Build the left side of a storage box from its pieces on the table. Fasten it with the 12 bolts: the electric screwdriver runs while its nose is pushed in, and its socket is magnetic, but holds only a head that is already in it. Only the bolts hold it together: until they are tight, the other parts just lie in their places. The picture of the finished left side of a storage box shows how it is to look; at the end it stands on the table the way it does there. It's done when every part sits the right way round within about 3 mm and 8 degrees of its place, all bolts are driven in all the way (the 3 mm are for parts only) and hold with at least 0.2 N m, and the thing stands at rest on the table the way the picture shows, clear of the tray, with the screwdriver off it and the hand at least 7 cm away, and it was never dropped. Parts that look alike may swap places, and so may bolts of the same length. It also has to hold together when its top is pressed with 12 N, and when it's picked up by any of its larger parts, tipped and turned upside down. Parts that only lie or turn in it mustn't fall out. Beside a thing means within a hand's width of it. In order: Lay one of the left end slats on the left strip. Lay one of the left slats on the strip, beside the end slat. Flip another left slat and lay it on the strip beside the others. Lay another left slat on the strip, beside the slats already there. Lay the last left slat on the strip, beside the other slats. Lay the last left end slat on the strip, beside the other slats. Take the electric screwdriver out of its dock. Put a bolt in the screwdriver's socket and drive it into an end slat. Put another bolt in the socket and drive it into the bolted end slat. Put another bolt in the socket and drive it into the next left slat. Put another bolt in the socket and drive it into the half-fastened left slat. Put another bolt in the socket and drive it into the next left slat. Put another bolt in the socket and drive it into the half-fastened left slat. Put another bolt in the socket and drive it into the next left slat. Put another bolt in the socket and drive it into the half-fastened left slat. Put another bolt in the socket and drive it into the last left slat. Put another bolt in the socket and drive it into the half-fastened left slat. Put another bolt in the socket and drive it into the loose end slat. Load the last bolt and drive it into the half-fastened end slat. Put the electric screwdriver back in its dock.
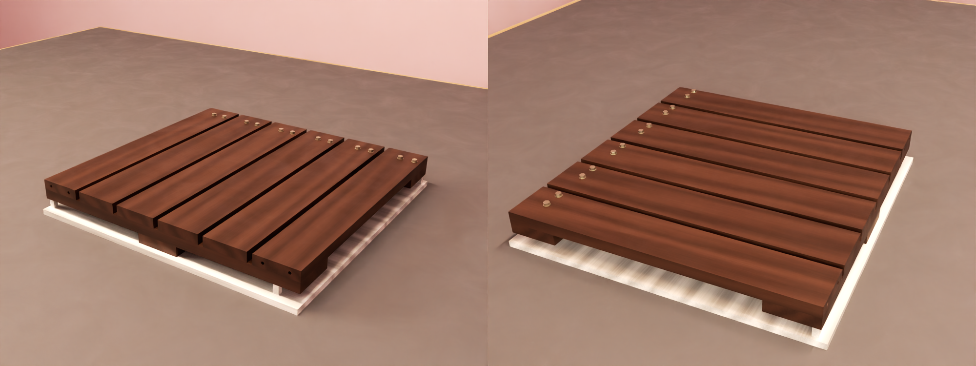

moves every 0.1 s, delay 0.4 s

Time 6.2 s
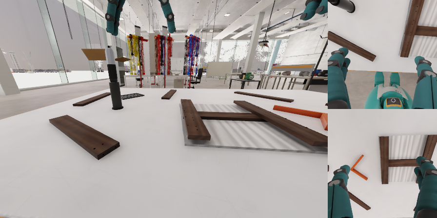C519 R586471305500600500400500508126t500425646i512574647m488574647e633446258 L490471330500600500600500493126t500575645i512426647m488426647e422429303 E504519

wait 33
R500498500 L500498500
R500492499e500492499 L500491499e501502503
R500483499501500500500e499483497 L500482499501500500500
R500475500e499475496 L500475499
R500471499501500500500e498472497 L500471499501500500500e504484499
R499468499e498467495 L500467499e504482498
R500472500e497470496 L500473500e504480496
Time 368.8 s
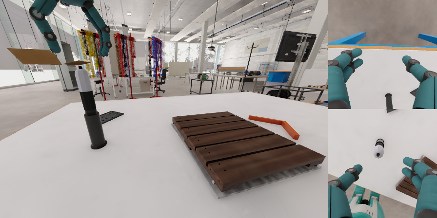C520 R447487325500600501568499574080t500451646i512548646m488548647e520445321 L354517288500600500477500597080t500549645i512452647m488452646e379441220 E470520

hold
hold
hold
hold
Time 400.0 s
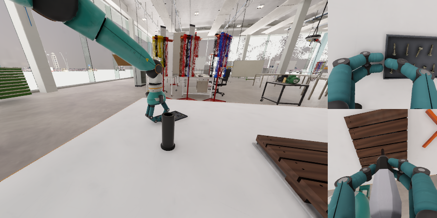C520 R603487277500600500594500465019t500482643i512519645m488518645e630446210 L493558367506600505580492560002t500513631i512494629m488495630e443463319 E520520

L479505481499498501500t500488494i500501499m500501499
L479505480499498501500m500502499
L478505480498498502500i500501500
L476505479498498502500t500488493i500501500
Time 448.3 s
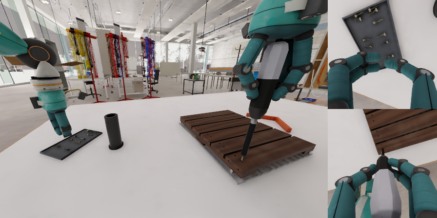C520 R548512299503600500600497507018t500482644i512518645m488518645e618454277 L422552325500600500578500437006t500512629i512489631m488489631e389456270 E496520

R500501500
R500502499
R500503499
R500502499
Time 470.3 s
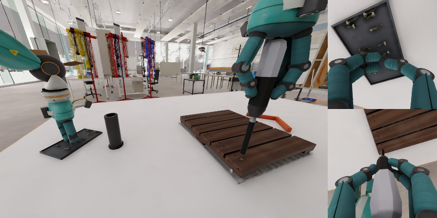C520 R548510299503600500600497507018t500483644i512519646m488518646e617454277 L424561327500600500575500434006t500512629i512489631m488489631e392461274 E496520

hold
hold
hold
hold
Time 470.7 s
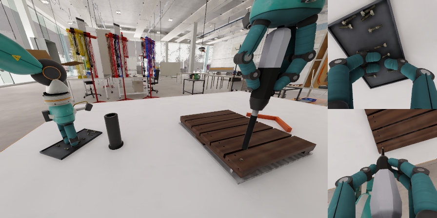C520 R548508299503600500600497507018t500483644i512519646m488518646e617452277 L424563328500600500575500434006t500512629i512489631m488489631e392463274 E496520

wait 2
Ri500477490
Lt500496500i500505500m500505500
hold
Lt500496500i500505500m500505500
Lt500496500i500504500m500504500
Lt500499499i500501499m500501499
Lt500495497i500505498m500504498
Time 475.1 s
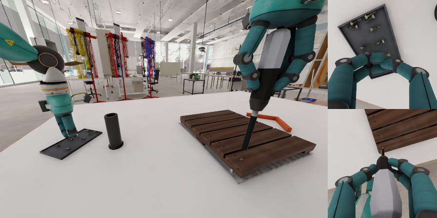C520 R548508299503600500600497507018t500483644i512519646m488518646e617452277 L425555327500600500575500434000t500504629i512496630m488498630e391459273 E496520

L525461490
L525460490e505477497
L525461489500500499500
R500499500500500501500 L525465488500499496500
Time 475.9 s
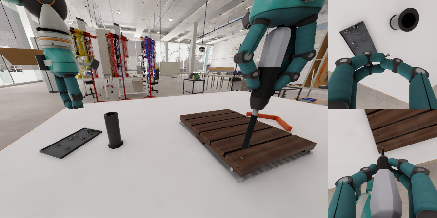C520 R545505297502600500600498506018t500483644i512519646m488518646e615450274 L440524319501600501575499434000t500504629i512496630m488498630e390442269 E496520

R490497501499497522500 L540501481499494474500
R488495502499496525500 L540502481499494474500e486514490
R487495502499496526500 L539508482499495477500
R486495503500497527500 L538513483500496481500
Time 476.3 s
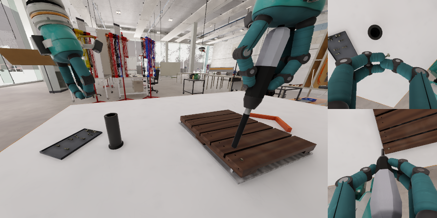C520 R545507300488599499599512509018t500483644i512519646m488518646e621452273 L458519314525597502576482438000t500504629i512496630m488498630e390442266 E496520

R487499502500497526500 L537522483499498487500e505516512
R488496503501497524500 L535523485500499492500
R488499502501498520500 L531525486
R487501501501499515500 L525521489500500498500
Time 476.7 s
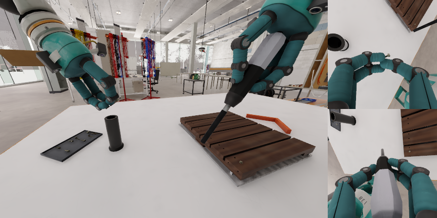C520 R536506303453588496587547515018t500483644i512519646m488518646e626455266 L473522308556583504570455445000t500504629i512496630m488498630e382449265 E496520

R488505500500499509500t500527487 L517517492e516500515
R490506500500499504500e498505506 L510511495
R493504500500500502500
R495501500 L501500500
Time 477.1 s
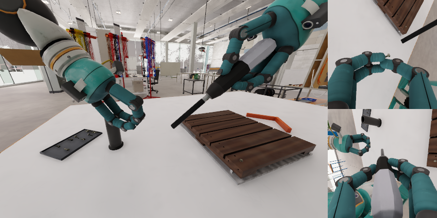C520 R530504304427569495567572518018t500483644i512519646m488518646e630458260 L487530302564577504566448446000t500504629i512497630m488498630e386453272 E496520

L500499500
hold
hold
hold
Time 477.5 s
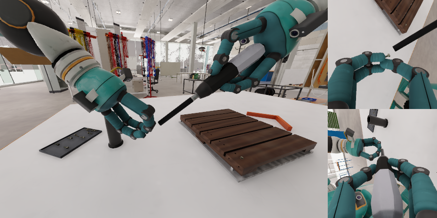C520 R526503300423564495562576518018t500483644i512519646m488518646e630458256 L492531296564576503565448445000t500504629i512497630m488498630e392450274 E496520

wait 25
R500499499500500499500
R500499497
R500499496501501499500
R500499497502502498500
R500500497
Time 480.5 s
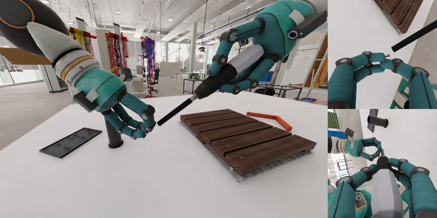C520 R526504300423564495562576518018t500483644i512519646m488518646e629458257 L492531296564576503565448445000t500504629i512497630m488498630e392450274 E496520

R501500497
R501500498500500499500
hold
hold
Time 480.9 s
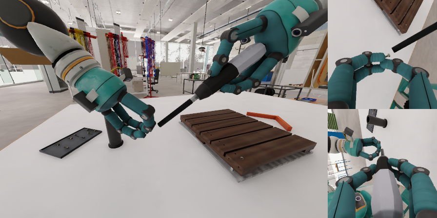C520 R526504299424565497564575518018t500483644i512519646m488518646e630457256 L492531296564576503565448445000t500504629i512497630m488498630e392450274 E496520

hold
hold
hold
hold
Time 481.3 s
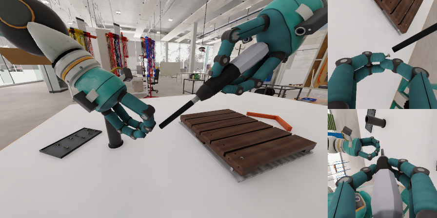C520 R526504298425566498565574518018t500483644i512519646m488518646e630457255 L492531296564576503565448445000t500504629i512497630m488498630e392450274 E496520

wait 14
Rm500476489
hold
hold
hold
hold
hold
hold
R500499500
R499499500t500526487
R498498500
R497497500
R496497500
R496497499
R496497499
R496498500
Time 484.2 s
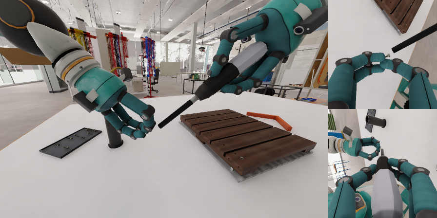C520 R525503298425566498565574518018t500483644i512519646m488518646e630457256 L492531296564576503565448445000t500504629i512497630m488498630e392450274 E496520

R497499500 L500499500
R498500500
R498500500
R498501501499501500500
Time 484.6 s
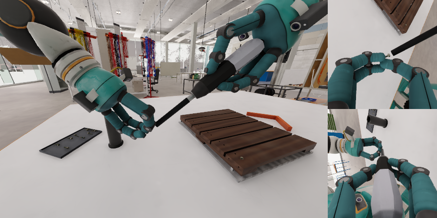C520 R524502298425566498565574518018t500483644i512519646m488518646e629457257 L492531296564576503565448445000t500504629i512497630m488498630e392450274 E496520

R499501501497503500500
R499501500493506500500 L500500500
R499500500489509500500
R499500501485513500500
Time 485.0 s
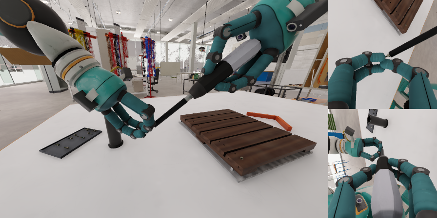C520 R523503298425567498565574518018t500483644i512519646m488518646e629457258 L492531296564576503565448445000t500504629i512497630m488498630e392450274 E496520

R499500501482516500500i500476490
R499500500481516500500
R499500500480517499500
R499500500480517499500
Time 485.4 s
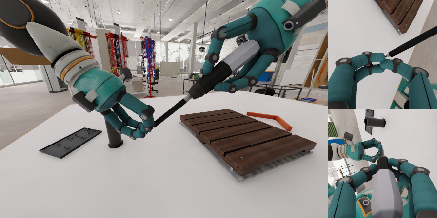C520 R522503298425566498566575501018t500483644i512519646m488518646e628457258 L491531296564576503565448445000t500504629i512497630m488498630e391451274 E496520

R500500500480517500500
R500500501480517500500
R501500501481516499500
R500500500483515499500e499494500
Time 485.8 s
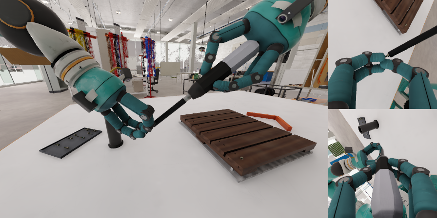C520 R522503299425566497562569463018t500483644i512519646m488518646e628457259 L491531296565576503565448445000t500504629i512497630m488498630e391451274 E496520

R500500500485513500500 L500500500
R500499500489509500500
R500500500493506500500
R500499501497503500500
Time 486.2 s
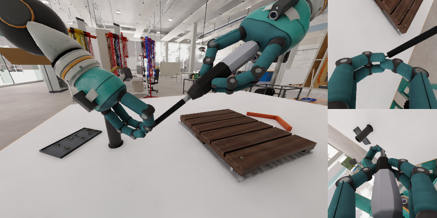C520 R522504299424565497549553431018t500483644i512519646m488518646e628456259 L492531296564576503565448445000t500504629i512497630m488498630e391450274 E496520

hold
hold
hold
hold
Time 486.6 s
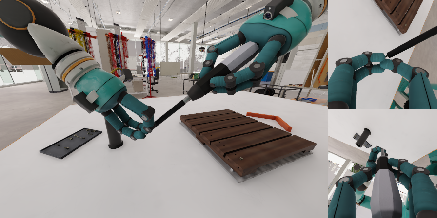C520 R522504299424565497539543419018t500483644i512519646m488518646e628455259 L492532296564576503565448445000t500504629i512497630m488498630e392451274 E496520

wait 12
L500501500t500495497m500503498
Lt500499498i500501499m500500499
Lt500503500i500497500m500496500
Lt500506501i500494501m500493501
Lt500506501i500494501
Lt500504501
Lt500503500i500496500m500496500
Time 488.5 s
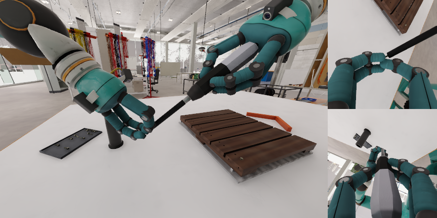C520 R522504299424565497539542418018t500483644i512519646m488518646e628455259 L492532296564576503565448445000t500504629i512497630m488497630e392451274 E496520

Lt500502500
Lm500498500
hold
Lt500502500i500499500m500499500
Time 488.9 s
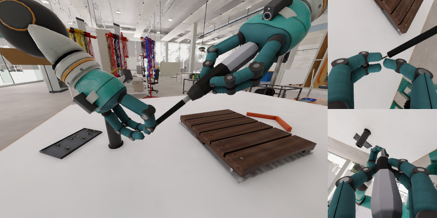C520 R522504299424565497539542418018t500483644i512519646m488518646e628455259 L492532296564576503565448445003t500511629i512491631m488491631e392451274 E496520

R501499499 L500499500
R502498499 L499498500t500501500
R505496500501499499500 L497496500
R509494501503497497500 L494494500
R513492501506493493500 L489490501
R516491501510489487500 L482486504
R517492501515483481500 L475483507
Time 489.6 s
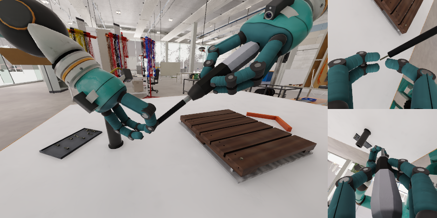C520 R523504299424565497539542418018t500483644i512519646m488518646e628455258 L491532296564576503565448445009t500514629i512488631m488488630e391451274 E496520

R517495501517478477500 L469481510500500501500
R518497502517474475500 L464482513501500502500
R518497502515472474500e483490522 L461483516501502505500
R518498502512471473500 L459486517502504510500
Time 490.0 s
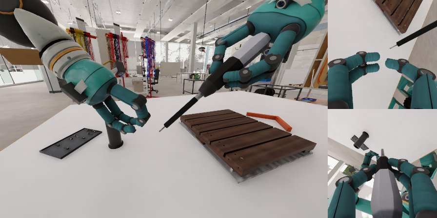C520 R528501299432573496552544427018t500483644i512519646m488518646e628452257 L487527297564576504565448445009t500514629i512488631m488488630e386450269 E496520

R516499502509471474500 L458490518504506515500t500499500
R514504502506475478500 L457495519504509521500
R511506502504481483500 L458495519505511525500i500501500m500501500
R507509500502487489500 L459498518504512528500
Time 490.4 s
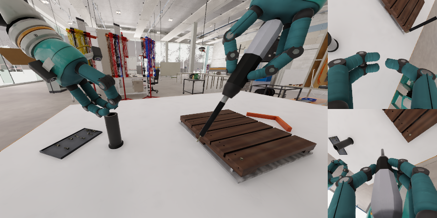C520 R537500300464593497587532463018t500483644i512518646m488518646e623449264 L471520303561579504567451444009t500514629i512488631m488488630e378449259 E496520

R503510499500493494500 L460501518503512528500e517486515
R501509499 L461503519502512527500
R500506500 L462507519501511524500
R500504499500500500500 L465516516500508519500t500499500
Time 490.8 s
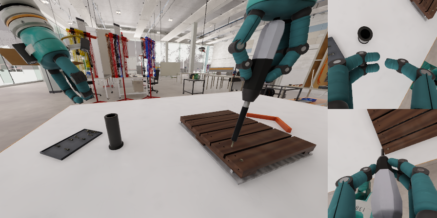C520 R543504305497600499600503501018t500483644i512518646m488518646e615449279 L452519314538593504570474434008t500513629i512488631m488488630e379447261 E496520

L467523515500506513500
L472530513500503507500
L475536512501501503500
L477540511e499516506
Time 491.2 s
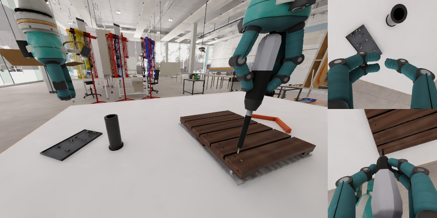C520 R544508305502600499600498507018t500483644i512518646m488518646e613451280 L433521322501600503562502422007t500513629i512489631m488489630e385443266 E496520

Re500498500 L477540510
R500499500 L478535508
L482523508
R500502499 L487524502
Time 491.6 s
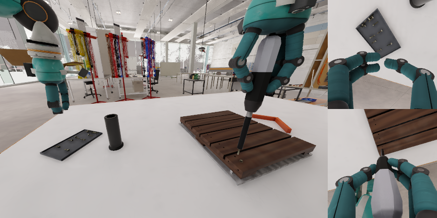C520 R544509305502600499600498507018t500483644i512518646m488518646e613451280 L420534328489599503557509418006t500512629i512489631m488489630e386449270 E496520

L493512503
L497505502
hold
hold
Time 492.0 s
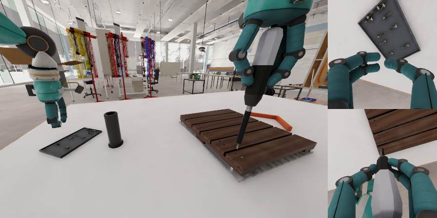C520 R545505300502600499600498506018t500483644i512518646m488518646e614447275 L412546329489599503556509417006t500512629i512489631m488489630e386452269 E496520

hold
hold
hold
hold
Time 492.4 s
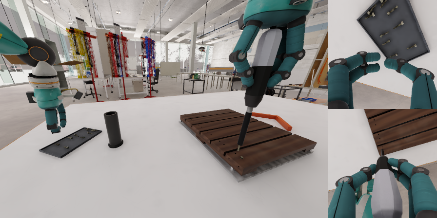C520 R545505300502600499600498506018t500483644i512518646m488518646e614447275 L410549330489599504556510418006t500512629i512489631m488489630e386454270 E496520

hold
hold
hold
hold
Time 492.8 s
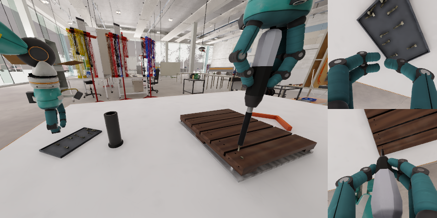C520 R545505300502600499600498506018t500483644i512518646m488518646e614447275 L410549330488599504556510418006t500512629i512489631m488489630e386454270 E496520

hold
hold
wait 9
R500500501
R500501502
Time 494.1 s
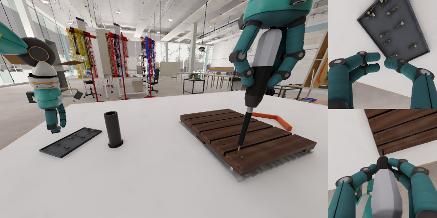C520 R545505300502600499600498506018t500483644i512518646m488518646e614447275 L410549330488599504556510418006t500512629i512489631m488489630e386454270 E496520

R500502504
R500503504
R500503503
R500502502
R500502501
R500502500
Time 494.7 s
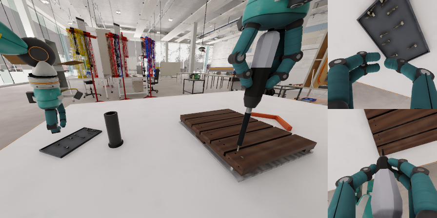C520 R545506301502600499600498506018t500483644i512518646m488518646e613448275 L410549330488599504556510418006t500512629i512489631m488489630e386454270 E496520

R500502500
R499502499
R500502499
hold
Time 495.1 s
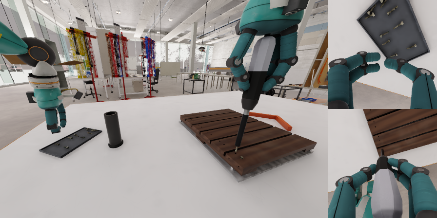C520 R545507302502600499600498506018t500483644i512518646m488518646e613448276 L410549330489599504556510418006t500512629i512489631m488489630e386454270 E496520

R500500500
R500500500
hold
R500500499
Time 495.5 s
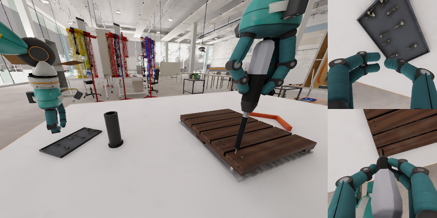C520 R545508302502600499600498506018t500483644i512518646m488518646e613449276 L410549330489599504556510418006t500512629i512489631m488489630e386454270 E496520

hold
R500499500
hold
hold
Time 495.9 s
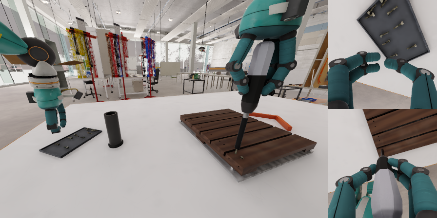C520 R545509302502600499600498506018t500483644i512518646m488518646e613449276 L410549330489599504556510418006t500512629i512489631m488489630e386454270 E496520

hold
Rt500525488i500477490m500477490
R499501500t500524489i500478491m500478491
R499502501t500523489i500479491m500479491
R500504500i500480491
R500505500t500516494i500486495m500486495
R500505500t500505499i500496499m500496499
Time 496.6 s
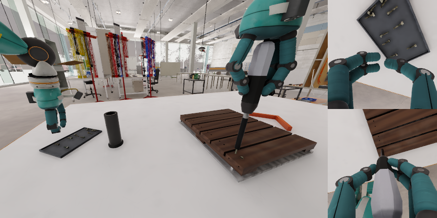C520 R545509302502600499600498506018t500483644i512518646m488518646e613449276 L410549330489599504556510418006t500512629i512489631m488489630e386454270 E496520

R500503500t500499500i500501500m500501500
Rt500498500i500502500m500502500
R500503499t500503499i500497499m500497499
R500503500t500514495i500489497m500489497
